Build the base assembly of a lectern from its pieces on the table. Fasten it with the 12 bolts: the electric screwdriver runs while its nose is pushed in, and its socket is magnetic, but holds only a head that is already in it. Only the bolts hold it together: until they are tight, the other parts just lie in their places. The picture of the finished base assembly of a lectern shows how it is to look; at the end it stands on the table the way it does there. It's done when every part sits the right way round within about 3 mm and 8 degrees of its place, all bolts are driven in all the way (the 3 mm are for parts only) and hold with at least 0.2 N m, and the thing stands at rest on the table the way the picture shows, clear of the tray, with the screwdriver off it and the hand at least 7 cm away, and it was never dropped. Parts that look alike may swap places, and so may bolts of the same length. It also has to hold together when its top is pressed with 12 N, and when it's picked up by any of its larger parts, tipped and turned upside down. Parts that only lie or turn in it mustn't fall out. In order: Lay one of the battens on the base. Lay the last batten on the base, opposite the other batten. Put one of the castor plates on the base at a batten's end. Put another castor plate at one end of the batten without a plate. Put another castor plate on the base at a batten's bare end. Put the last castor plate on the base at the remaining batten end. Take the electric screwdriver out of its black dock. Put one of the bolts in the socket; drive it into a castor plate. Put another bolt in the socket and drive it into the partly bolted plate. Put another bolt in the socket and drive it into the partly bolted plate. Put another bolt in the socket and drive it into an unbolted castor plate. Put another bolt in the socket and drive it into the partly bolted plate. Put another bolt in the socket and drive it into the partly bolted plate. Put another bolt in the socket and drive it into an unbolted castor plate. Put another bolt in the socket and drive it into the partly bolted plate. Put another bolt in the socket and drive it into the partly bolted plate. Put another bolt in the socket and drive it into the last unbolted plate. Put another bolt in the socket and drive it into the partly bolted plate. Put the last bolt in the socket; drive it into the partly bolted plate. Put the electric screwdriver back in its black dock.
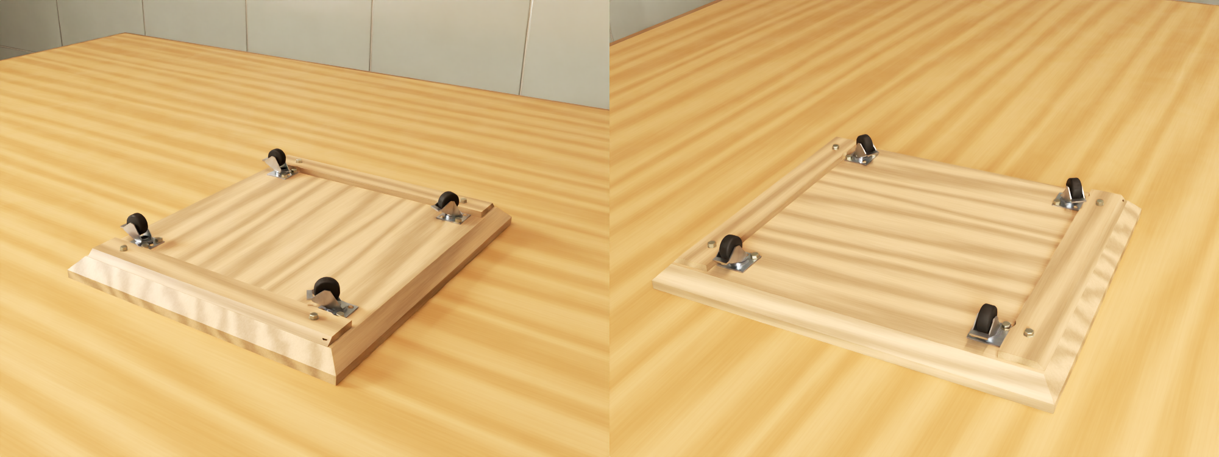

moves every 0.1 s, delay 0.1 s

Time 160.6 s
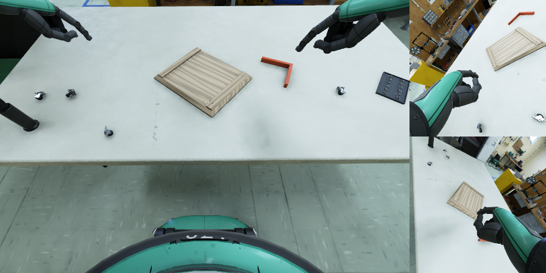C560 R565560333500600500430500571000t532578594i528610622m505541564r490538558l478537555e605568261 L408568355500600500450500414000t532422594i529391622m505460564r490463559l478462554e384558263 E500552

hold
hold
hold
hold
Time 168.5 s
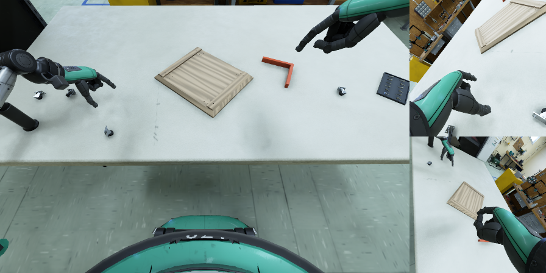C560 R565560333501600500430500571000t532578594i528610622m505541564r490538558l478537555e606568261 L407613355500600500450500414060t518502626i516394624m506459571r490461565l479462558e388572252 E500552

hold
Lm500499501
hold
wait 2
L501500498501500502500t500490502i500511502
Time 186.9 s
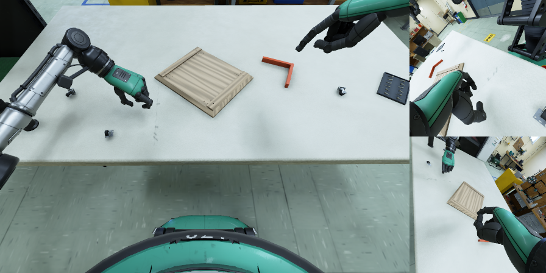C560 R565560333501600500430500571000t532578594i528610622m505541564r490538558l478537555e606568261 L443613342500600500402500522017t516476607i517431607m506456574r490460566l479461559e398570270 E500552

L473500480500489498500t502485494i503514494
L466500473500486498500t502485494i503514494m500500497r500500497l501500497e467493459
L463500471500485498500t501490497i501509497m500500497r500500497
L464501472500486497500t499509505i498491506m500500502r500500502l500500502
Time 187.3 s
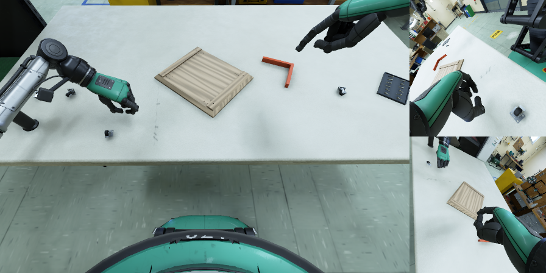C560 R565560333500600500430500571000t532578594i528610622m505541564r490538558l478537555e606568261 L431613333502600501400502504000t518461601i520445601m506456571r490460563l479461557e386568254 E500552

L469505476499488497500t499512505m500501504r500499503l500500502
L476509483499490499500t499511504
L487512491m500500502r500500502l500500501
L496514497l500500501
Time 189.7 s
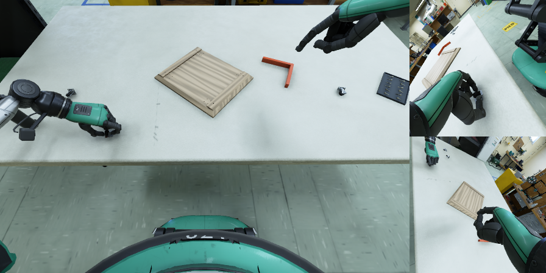C560 R565560333501600500430500571000t532578594i528610622m505541564r490538558l478537555e606568261 L418625323505600501401505487009t517471606i518436608m507457574r490460566l479461559e381567242 E500552

Lt501494498i501505497m500500497r500500497l500500497
Lt501494498i501505498m500500497l501500497
Li501504499m500500497r500500497
Lt500497499m500500497r500500497l501499498
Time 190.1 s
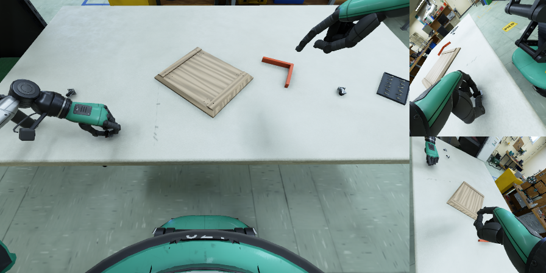C560 R565560333501600500430500571000t532578594i528610622m505541564r490538558l478537555e606568261 L418625323505600501401505487002t518466605i519441606m507457571r491460563l479461557e381567242 E500552

Lt500497499i500504499m500500497l500500498
Lt500496499m500500497r500500497l500500498
Li500505499m500500497l500500498
Lt500495499m500500497r500500497l500499498
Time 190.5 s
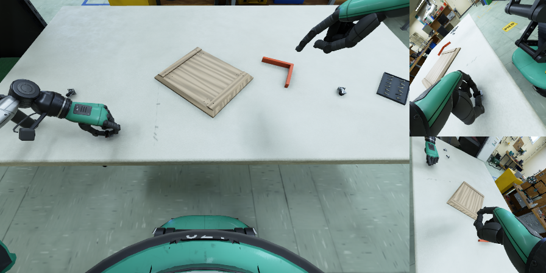C560 R565560333501600500430500571000t532578594i528610622m505541564r490538558l478537555e606568261 L418625323505600501401505487001t518465605i518441606m507457567r491460560l479460554e381567242 E500552

Lt500495498i501505498m500500497l500499498
Li501506498m500499498r499499498
Lm500499498l500499499
Ll500499499
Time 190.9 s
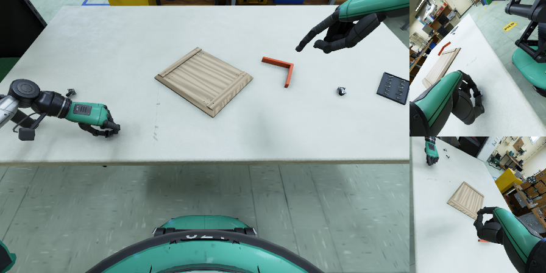C560 R565560333500600500430500571000t532578594i528610622m505541564r490538558l478537555e606568261 L418625323505600501401505487002t518465606i518442607m507455563r490459557l478458551e381567242 E500552

Lm500499499r500499499
hold
Lr500498499
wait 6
L499500499i501506497
L499498499
L500495499
L501491500
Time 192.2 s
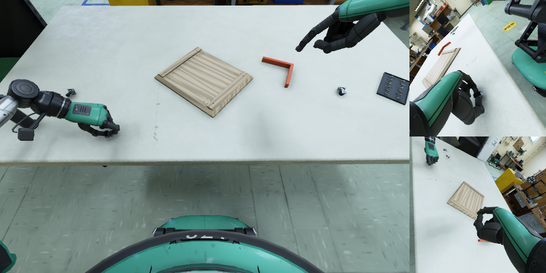C560 R565560333501600500430500571000t532578594i528610622m505541564r490538558l478537555e606568261 L418624323505600501401505487002t518466606i518442607m507455563r490457556l478458551e380566242 E500552

L501486500
L501481501
L503478505500495499500
L506476513500488499500
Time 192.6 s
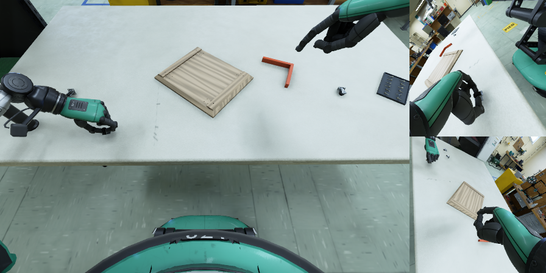C560 R565560333501600500430500571000t532578594i528610622m505541564r490538558l478537555e606568261 L419618323505600501401505486002t518466606i518442607m507455563r490457556l478458551e379564242 E500552

L510478520500482499500e497494503
L513480526501477498500
L515483528501475498500
L515483529501475498500
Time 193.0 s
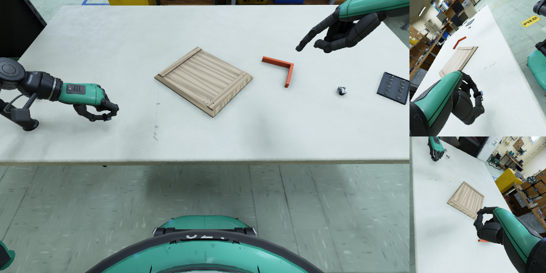C560 R565560333501600500430500571000t532578594i528610622m505541564r490538558l478537555e606568261 L423608333506600503409507458002t518466606i518442607m507455563r490457556l478458551e379562244 E500552

L515483529501475499500
L514483528501475499500
L514485527501475499500
L515485527501475499500
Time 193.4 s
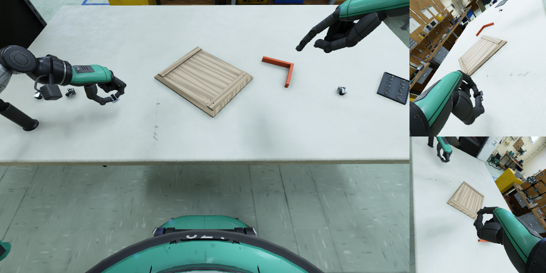C560 R565560333501600500430500571000t532578594i528610622m505541564r490538558l478537555e606568261 L429601345506600506431508428002t518466606i518442607m507455563r490457556l478458551e381564249 E500552

L516485528501475499500
L515485529501475499500
L515484528501474499500t501495498
L515484528501474499500
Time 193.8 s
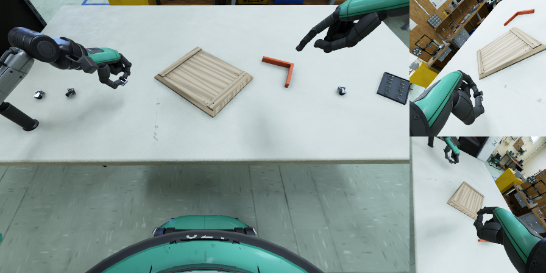C560 R565560333501600500430500571000t532578594i528610622m505541564r490538558l478537555e606568261 L436595357506600508462510408002t518466606i518442607m507455563r490457556l478458551e388568259 E500552

L515484529501475500500
L515485529501475500500
L515484529501474500500
L515484528501474499500
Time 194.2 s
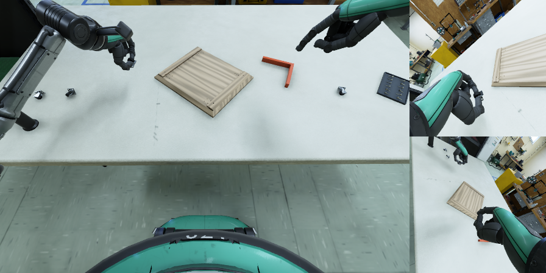C560 R565560333501600500430500571000t532578594i528610622m505541564r490538558l478537555e606568261 L442588370504599511499511401002t518466606i518442607m507455563r490457556l478458551e401570272 E500552

L515484527501475499500
L514485527501475500500
L515485528501475500500
L516486528501475500500
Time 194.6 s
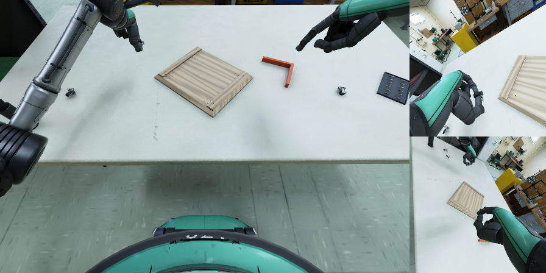C560 R565560333501600500430500571000t532578594i528610622m505541564r490538558l478537555e606568261 L448581382501599513535511407002t518466606i518442607m507455563r490457556l478458551e417567286 E500552

L516486528500474500500
L515485529500474500500
L514486525501478500500
L510489519501483500500
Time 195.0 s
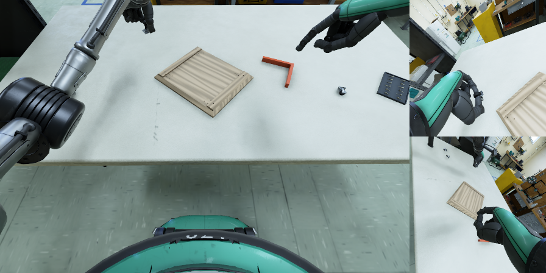C560 R565560333501600500430500571000t532578594i528610622m505541564r490538558l478537555e606568261 L454575394498599513567511427002t518466606i518442607m507455563r490457556l478458551e437554297 E500552

L506493511501490500500
hold
L500500500500499501500
hold
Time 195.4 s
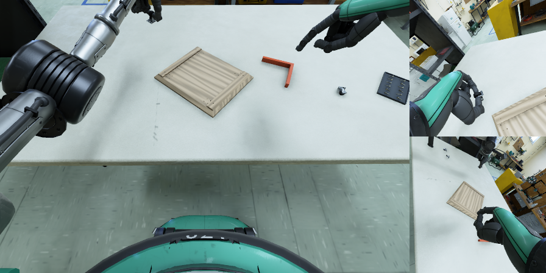C560 R565560333501600500430500571000t532578594i528610622m505541564r490538558l478537555e606568261 L456573399497599513576511436002t518466606i518442607m507455563r490457556l478458551e443548299 E500552

hold
hold
hold
hold
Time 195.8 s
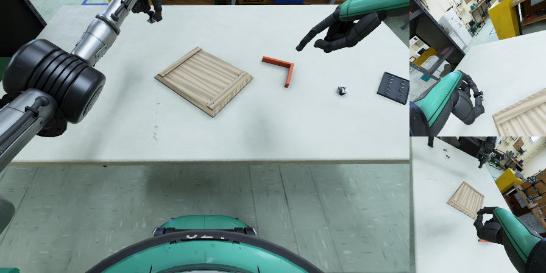C560 R565560333501600500430500571000t532578594i528610622m505541564r490538558l478537555e606568261 L456573399496599513576511436002t518466606i518442607m507455563r490457556l478458551e443548299 E500552

B502497500
B507488500
B515476500
B522465500
B527456500
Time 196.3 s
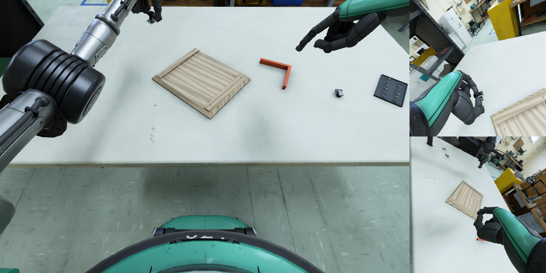C560 R565559333501600501430500571000t532578594i528610622m505541564r490538558l478537555e610568263 L457573399497599513576511436002t518466606i518442607m507455563r490457556l478458551e447548302 E500552

B530451500
B531451500
B529454500
B525460500
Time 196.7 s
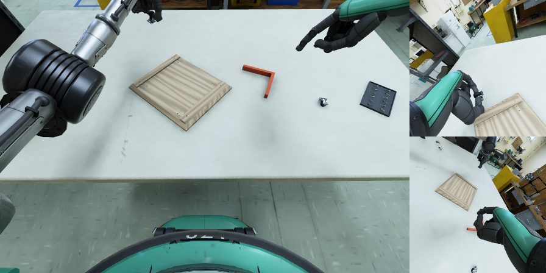C560 R565560333500600500430500571000t532578594i528610622m505541564r490538558l478537555e608568262 L456573399496599513576512436002t518466606i518442607m507455563r490457556l478458551e445548301 E500552

B519470500
B512482500
hold
hold
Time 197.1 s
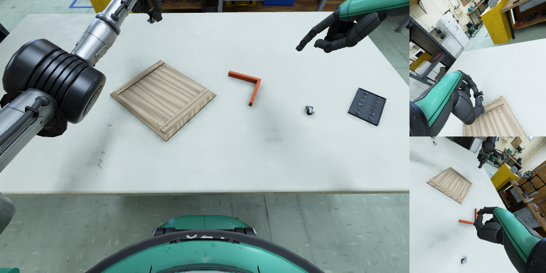C561 R565560333500600500430500571000t532578594i528610622m505541564r490538558l478537555e605568260 L456573398495599513576512436002t518466606i518442607m507455563r490457556l478458551e442547299 E500552

hold
hold
hold
hold
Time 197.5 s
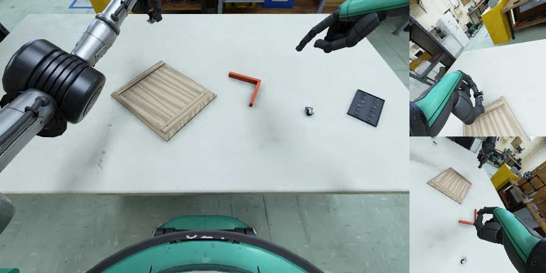C560 R565560333501600500430500571000t532578594i528610622m505541564r490538558l478537555e606568261 L456573399496599513576511436002t518466606i518442607m507455563r490457556l478458551e444548300 E500552

hold
hold
hold
hold
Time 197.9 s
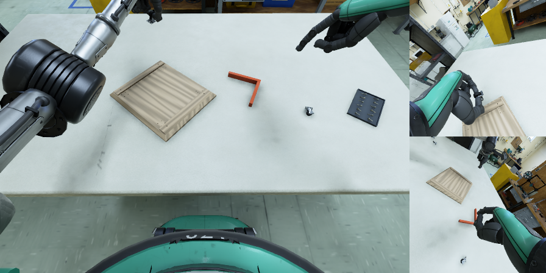C560 R565560333501600500430500571000t532578594i528610622m505541564r490538558l478537555e606568261 L456573399496599513576511436002t518466606i518442607m507455563r490457556l478458551e444548300 E500552

hold
R500500500 L500500500
R500505500e504501498 L500506500e503509500
R500514500e509507497 L500515500e505523501
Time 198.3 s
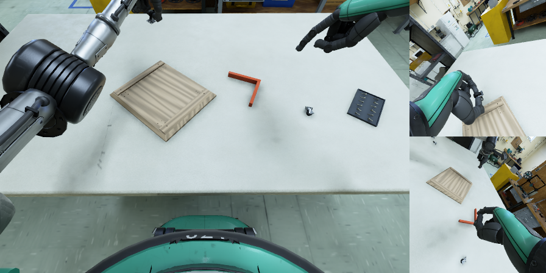C560 R565560333500600500430500571000t532578594i528610622m505541564r490538558l478537555e607568260 L456573399496599513576512436002t518466606i518442607m507455563r490457556l478458551e444549299 E500552

R500523501499500500500e511515499 L500525500499500500500e505537503
R500527502e511520501 L500529501e505545505
R500527501e511522501 L500528502e505547506
R500523499e512521501 L500523500e505544506
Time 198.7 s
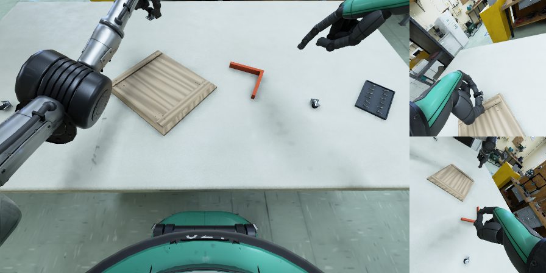C563 R565560329501600499430501571000t532578594i528610622m505541564r490538558l478537555e611565255 L456574394496599512576511436002t518466606i518442607m507455563r490457556l478458551e446556296 E500552

R500517498e512516501 L501515499e506538506
R500508498e511507500 L500506499e507527505
R500500498501500500500 L500498499
L500495499501500500500
